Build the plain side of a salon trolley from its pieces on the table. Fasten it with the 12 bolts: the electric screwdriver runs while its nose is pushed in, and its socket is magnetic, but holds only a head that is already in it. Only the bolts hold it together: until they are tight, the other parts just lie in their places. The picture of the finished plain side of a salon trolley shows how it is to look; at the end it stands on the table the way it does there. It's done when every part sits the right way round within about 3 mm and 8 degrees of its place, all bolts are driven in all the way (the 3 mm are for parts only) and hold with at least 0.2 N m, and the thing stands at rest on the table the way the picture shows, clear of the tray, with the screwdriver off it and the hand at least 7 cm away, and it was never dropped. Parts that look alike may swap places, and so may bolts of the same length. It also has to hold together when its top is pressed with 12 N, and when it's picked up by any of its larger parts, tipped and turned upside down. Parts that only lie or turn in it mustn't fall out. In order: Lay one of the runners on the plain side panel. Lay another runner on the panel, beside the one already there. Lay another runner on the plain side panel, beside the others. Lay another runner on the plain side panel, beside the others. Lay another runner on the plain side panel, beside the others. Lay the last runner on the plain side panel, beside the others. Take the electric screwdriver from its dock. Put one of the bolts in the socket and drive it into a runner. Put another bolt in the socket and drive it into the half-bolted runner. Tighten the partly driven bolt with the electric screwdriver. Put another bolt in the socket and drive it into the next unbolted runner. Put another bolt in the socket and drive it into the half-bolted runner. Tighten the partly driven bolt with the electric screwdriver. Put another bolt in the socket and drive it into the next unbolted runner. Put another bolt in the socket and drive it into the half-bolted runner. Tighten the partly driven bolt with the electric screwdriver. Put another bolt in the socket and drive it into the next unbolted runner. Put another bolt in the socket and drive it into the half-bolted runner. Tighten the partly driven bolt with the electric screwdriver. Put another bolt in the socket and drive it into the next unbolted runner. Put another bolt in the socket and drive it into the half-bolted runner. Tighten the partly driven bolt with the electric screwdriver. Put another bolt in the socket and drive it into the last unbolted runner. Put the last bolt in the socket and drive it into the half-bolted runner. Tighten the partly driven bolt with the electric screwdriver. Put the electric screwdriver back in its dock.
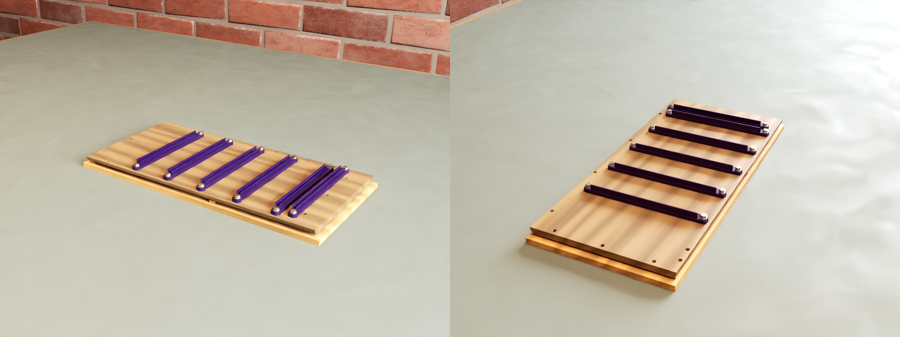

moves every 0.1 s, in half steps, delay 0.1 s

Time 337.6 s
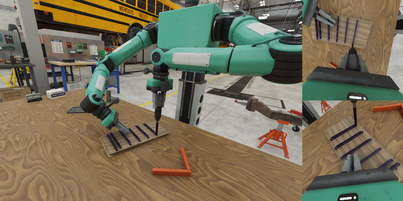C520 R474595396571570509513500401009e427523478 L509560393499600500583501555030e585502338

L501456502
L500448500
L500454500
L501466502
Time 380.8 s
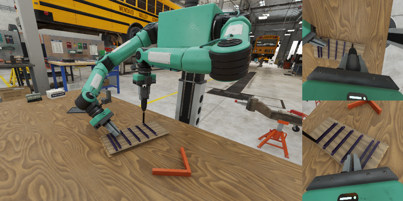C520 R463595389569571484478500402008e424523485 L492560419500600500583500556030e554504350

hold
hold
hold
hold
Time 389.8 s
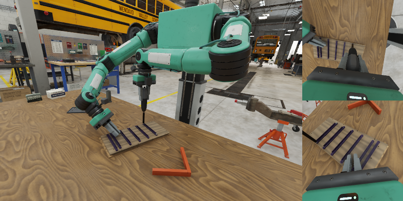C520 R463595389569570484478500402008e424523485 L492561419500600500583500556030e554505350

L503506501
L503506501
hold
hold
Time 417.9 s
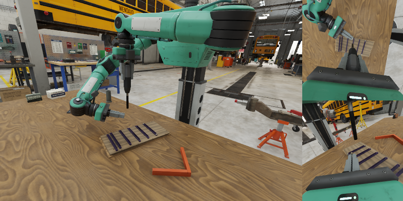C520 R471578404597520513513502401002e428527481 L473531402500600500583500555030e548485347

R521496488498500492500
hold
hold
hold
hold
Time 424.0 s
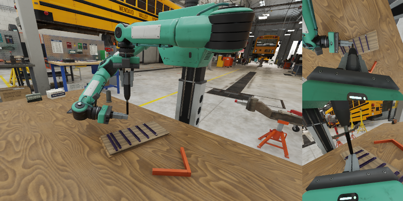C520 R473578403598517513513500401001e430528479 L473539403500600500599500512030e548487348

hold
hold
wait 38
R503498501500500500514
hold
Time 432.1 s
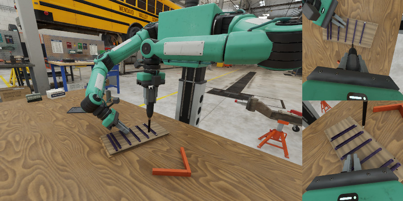C520 R474595396571570509513500401008e425520476 L500553386500600500584501555030e578494337

hold
hold
hold
hold
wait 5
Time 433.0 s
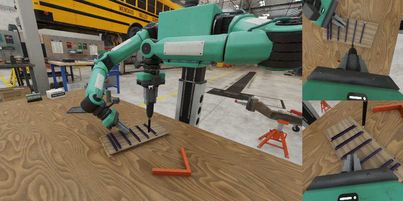C520 R474595396571570509513500401008e425520476 L500553386500600500584501555030e578494337

hold
L501498502
L501502502
L501506502
L499506503
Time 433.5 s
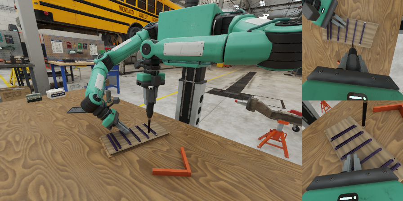C520 R474595396571570509513500401008e425520476 L500554387500600500584501555030e578495337

L499506503
L499506503
L501506502
L500506500
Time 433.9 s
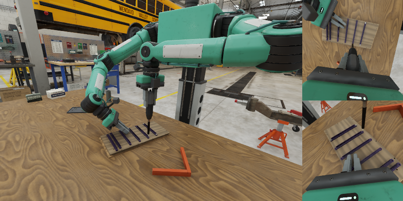C520 R474595396571570509513500401008e425520476 L499556387500600500584501555030e578496338

L502504499
L503504501
L503504501
L501504502
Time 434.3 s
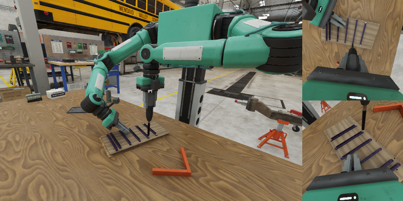C520 R474595396571570509513500401008e425520476 L499558387500600500584500555030e578497338

L501502502
L501502502
hold
L502500499
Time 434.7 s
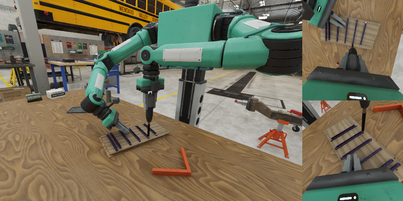C520 R474595396571570509513500401008e425520476 L499559387500600500584501555030e578497338

L500500500
L501502502
hold
R501498502500500500500 L501496502
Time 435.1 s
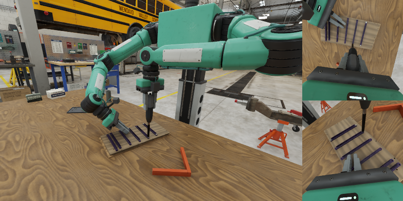C520 R474595396571570509513500401008e425520476 L499559387500600499584501555030e578498338

hold
hold
hold
hold
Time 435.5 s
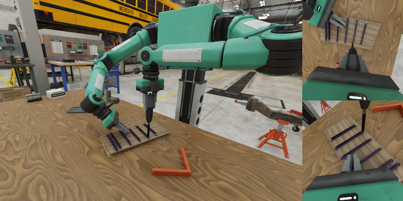C520 R474595396571570509513500401008e425520476 L499559387500600500584500555030e578498338

hold
hold
hold
hold
L503498501
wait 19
L504498503
L506500504
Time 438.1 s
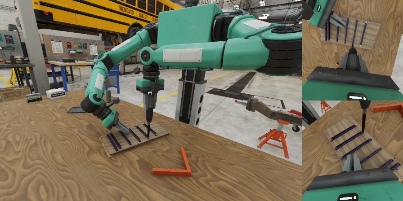C520 R474595396571570509513500401008e425520477 L499559387500600500584501555030e578498338

L506500504
L504500505
L504500505
L504500505
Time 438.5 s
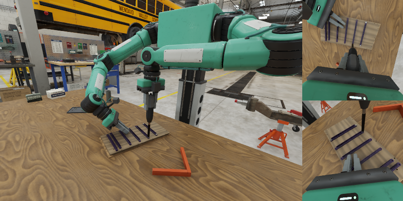C520 R474595396571570509513500401008e425520477 L500560387499600499584502555030e579498338

L504500505
hold
L501500502
L500500500
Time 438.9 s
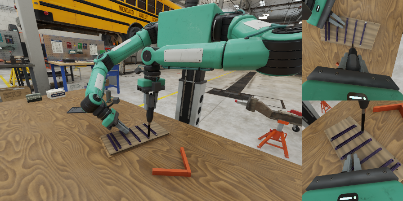C520 R474595396571570509513500401008e425520477 L500559387499600499584502555030e579498338

L499500498
hold
L503498501
L503498501
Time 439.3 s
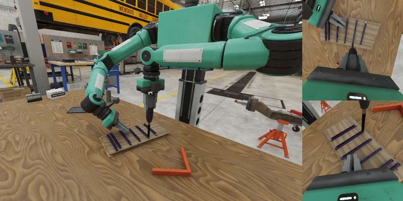C520 R474595396571570509513500401008e425520477 L500560387499600499584501555030e579498338

hold
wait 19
L501498502
hold
hold
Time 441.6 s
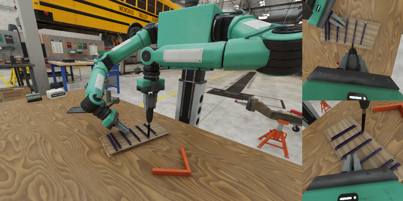C520 R474595396571570509513500401008e425520477 L500560387499600500584501555030e579498338

L500498500
L498498501
hold
L498498501
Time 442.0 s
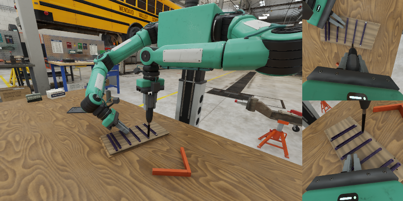C520 R474595396571570509513500401008e425520477 L499560387500600500584500555030e578498338

hold
hold
L504498503
hold
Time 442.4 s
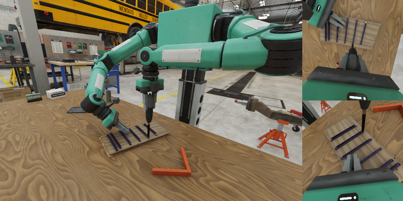C520 R474595396571570509513500401008e425520477 L499560387500600500584500555030e578498338

L504498503
L504496503
hold
hold
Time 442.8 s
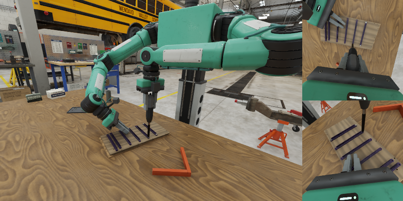C520 R474595396571570509513500401008e425520477 L500559387499600499584501555030e578498338

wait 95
L503498501
R503502501 L503502501
R503504501 L503506501
R503506501 L504510503
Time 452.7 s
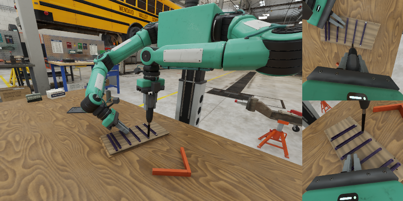C520 R474595396571570509513500401008e425520476 L500560387499600499584501555030e579498338

L504512503
R501506502 L503510501
hold
L501508502
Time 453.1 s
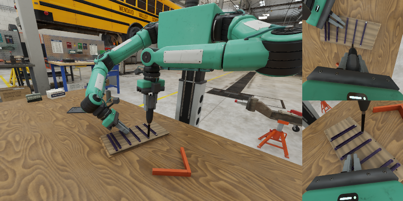C520 R474595396571570509513500401008e425520476 L500561387499600499584501555030e579498338

hold
hold
hold
hold
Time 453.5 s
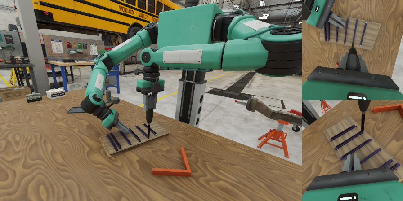C520 R474595396571570509513500401008e425520476 L500561387499600499584501555030e578498338

hold
L503508501
hold
hold
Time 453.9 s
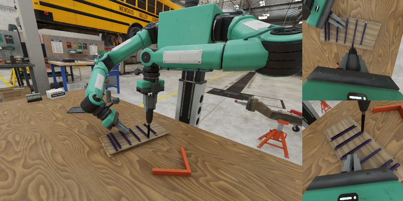C520 R474595396571570509513500401008e425520476 L500561387499600499584501555030e578498338

L503508501
hold
hold
L503508501
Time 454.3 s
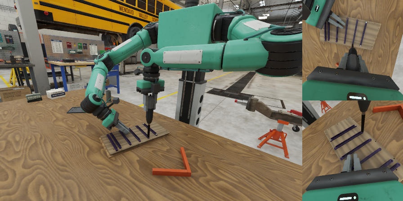C520 R474595396571570509513500401008e425520476 L500561387499600499584501555030e578498338

hold
L503510501
hold
hold
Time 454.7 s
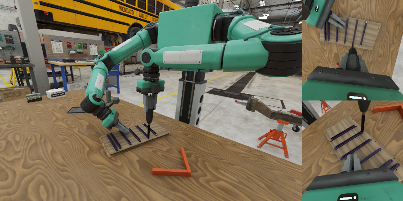C520 R474595396571570509513500401008e425520476 L500561387499600499584501555030e578499338

hold
hold
hold
hold
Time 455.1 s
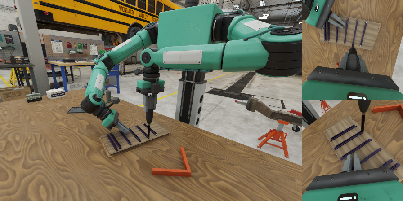C520 R474595396571570509513500401008e425520476 L500561387499600499584501555030e579499338

hold
L503500501
L501494502
L501496502
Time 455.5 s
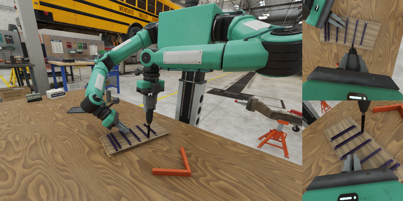C520 R474595396571570509513500401008e425520476 L500560387499600499584501555030e578498338

hold
hold
hold
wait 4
L503496501
